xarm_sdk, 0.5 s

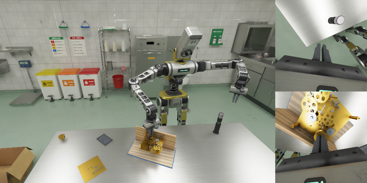R 456 -423 902, -1 0 -100, 27 -96 -1, 4. L 431 298 1055, -1 0 -100, -77 -64 1, 7. Base. Camera 1222 -718 1650, -87 22 -44, 25 97 0
right.set_servo_cartesian([455.7, -422.8, 902.2, -179.6, 0.4, 15.6])
right.set_gripper_position(28)
left.set_servo_cartesian([430.6, 298.4, 1054.9, 179.6, 0.0, -50.0])
left.set_gripper_position(51)
base.move(0.0, 0.0, 0.0)

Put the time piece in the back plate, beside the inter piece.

right.set_servo_cartesian([454.2, -420.9, 903.3, -181.7, -0.7, 15.0])
right.set_gripper_position(0)
left.set_servo_cartesian([430.5, 298.5, 1054.9, 179.6, 0.0, -50.0])
left.set_gripper_position(64)
